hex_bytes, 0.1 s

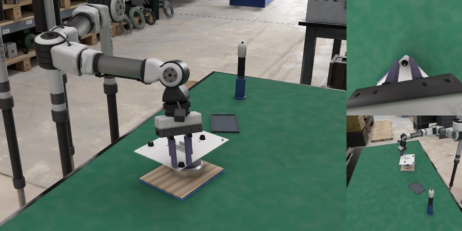R 16 558 980, 8 97 -25, -95 0 -30, 27. Base. Camera 670, 0 40 92, 100 1 0

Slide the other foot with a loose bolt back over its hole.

7FF8027EC800800800C1F800800800
